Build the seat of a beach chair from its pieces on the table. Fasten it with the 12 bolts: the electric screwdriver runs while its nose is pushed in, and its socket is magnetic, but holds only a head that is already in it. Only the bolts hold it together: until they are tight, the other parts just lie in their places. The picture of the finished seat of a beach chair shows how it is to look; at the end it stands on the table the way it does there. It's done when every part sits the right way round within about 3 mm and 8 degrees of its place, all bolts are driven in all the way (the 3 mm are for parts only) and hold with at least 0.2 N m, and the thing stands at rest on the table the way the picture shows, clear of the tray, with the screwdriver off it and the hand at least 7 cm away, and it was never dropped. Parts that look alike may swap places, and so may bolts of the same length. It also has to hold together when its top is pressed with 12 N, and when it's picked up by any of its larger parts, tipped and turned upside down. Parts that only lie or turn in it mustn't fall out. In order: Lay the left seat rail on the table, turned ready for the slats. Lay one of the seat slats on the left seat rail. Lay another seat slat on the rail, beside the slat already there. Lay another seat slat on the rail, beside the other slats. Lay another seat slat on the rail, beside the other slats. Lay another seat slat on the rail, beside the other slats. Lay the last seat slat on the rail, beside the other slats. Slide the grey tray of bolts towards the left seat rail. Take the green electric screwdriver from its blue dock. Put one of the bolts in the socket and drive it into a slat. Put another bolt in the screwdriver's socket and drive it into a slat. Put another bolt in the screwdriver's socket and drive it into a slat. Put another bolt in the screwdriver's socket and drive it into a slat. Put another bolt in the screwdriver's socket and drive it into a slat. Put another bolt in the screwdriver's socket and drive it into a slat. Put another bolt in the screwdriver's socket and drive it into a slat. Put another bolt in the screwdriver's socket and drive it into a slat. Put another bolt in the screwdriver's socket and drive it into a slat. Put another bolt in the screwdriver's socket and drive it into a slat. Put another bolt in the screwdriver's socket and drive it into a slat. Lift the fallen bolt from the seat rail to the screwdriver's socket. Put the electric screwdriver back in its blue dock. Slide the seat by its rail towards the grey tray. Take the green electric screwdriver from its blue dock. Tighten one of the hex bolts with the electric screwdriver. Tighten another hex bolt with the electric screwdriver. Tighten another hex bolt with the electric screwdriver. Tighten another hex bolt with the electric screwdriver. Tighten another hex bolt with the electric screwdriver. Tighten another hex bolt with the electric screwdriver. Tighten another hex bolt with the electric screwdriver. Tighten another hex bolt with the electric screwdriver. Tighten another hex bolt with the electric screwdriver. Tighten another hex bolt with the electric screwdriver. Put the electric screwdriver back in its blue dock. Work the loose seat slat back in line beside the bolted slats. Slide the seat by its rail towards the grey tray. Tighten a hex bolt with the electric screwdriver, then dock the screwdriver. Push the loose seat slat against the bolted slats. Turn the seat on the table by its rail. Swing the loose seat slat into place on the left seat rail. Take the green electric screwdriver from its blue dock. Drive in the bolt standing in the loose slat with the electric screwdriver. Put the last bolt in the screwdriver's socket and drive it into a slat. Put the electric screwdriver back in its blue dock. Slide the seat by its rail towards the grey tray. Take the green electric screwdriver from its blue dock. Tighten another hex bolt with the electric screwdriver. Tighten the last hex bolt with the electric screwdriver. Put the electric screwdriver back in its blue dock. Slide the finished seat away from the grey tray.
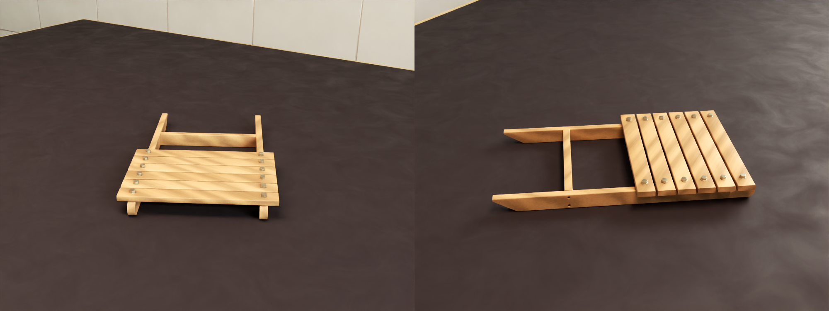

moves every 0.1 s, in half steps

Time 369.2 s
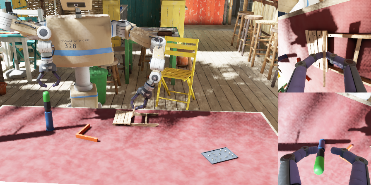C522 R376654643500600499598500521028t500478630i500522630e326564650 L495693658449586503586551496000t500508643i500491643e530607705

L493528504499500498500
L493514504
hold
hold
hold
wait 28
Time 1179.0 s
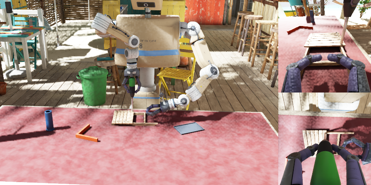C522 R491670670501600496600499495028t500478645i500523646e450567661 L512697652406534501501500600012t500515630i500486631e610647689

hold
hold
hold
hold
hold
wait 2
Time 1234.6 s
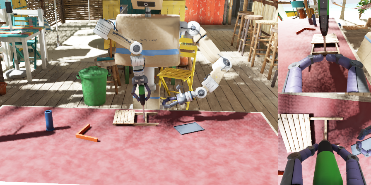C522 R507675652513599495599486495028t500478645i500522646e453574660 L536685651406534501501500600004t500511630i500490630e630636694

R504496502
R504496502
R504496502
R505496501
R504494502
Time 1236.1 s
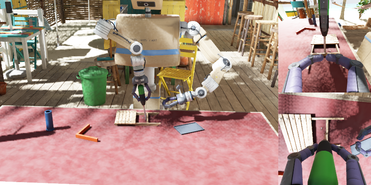C522 R507675652514599495599486495028t500477646i500522646e453575660 L536685651406534501501500600004t500511630i500490630e630636694

Ri500461478
hold
R498494504
hold
hold
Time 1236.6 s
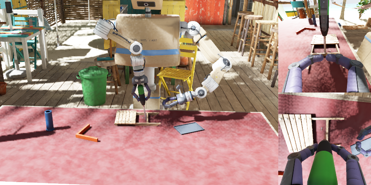C522 R507675653514599495599486495028t500477646i500522646e452575660 L536685651406534501501500600004t500511630i500490630e630636694

hold
hold
hold
hold
hold
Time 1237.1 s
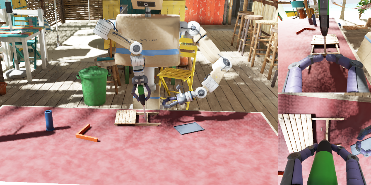C522 R507675653514599495599486495028t500477646i500522646e452575660 L536685651406534501501500600004t500511630i500490630e630636694

hold
hold
hold
hold
hold
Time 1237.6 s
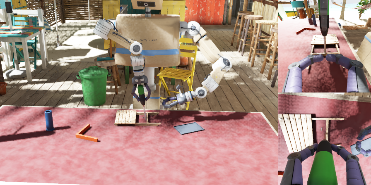C522 R507675653514599495599486495028t500477646i500522646e452575660 L536685651406534501501500600004t500511630i500490630e630636694

hold
hold
hold
Ri500461479
hold
hold
hold
hold
hold
hold
hold
hold
hold
hold
Ri500462479
hold
hold
hold
hold
Rt500527488
hold
hold
hold
hold
hold
hold
hold
hold
hold
hold
hold
Ri500462480
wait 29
Ri500462481
hold
hold
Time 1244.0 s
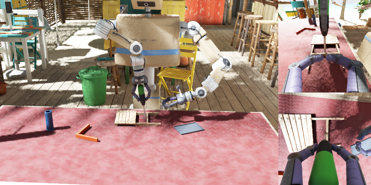C522 R507675653514599495599486495028t500477646i500522646e452575660 L536685651406534501501500600004t500511630i500490630e630636694

Ri500462480
hold
hold
hold
hold
hold
Rt500527487
hold
hold
Rt500527488
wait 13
Ri500462481
hold
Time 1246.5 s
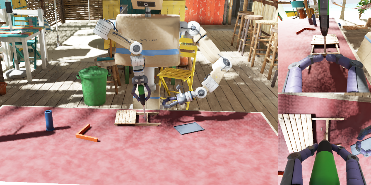C522 R507675653514599495599486495028t500478645i500522646e452575660 L536685651406534501501500600004t500511630i500490630e630636694

hold
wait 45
R499496505
R498496508
R498496513
R498496513
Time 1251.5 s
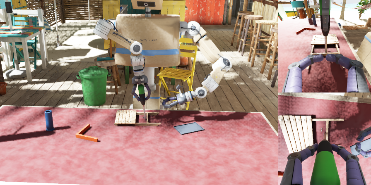C522 R507675654514599495599486495028t500478645i500522646e452575660 L536685651406534501502500600004t500511630i500490630e630636694

R498496513
R498496513
R498496513
R498496513
R497496511
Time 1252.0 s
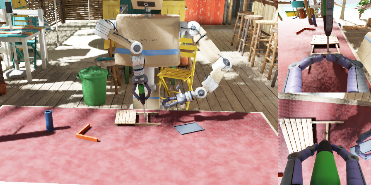C522 R507676657514599495599486495028t500478645i500522646e453575659 L536685651406534501501500600004t500511630i500490630e630636694

R495496512
R495496512
R495496512
R493496508
R491496508
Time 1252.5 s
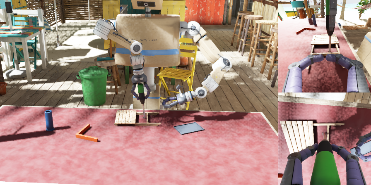C522 R506676659514599495599486495028t500478645i500522646e452575659 L536685651406534501502500600004t500511630i500490630e630636694

R490494506
R488494507
R487494505
R488496503e494494501
R489496502
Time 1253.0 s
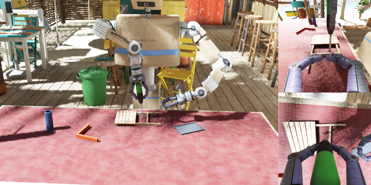C522 R503676659514599495599486495028t500478645i500522646e450574659 L536685651406534501502500600004t500511630i500490630e630636694

R488496503t500527487
R488496503
R488496500
R488496500
R488496500
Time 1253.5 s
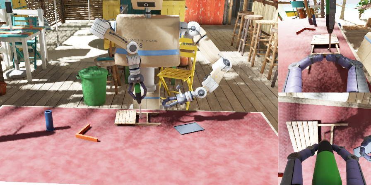C522 R501676659514599495599486495028t500478645i500523646e448574659 L536685651406534501501500600004t500511630i500490630e630636694

R490496499
R489496497
R490496494
R490494494t500526488
R491494496
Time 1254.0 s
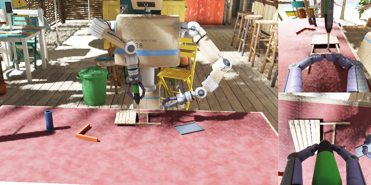C522 R498676657514599495599486495028t500478645i500523646e445574659 L536685651406534501501500600004t500511630i500490630e630636694

R491496496i500461480
R493496495
R493496495
hold
hold
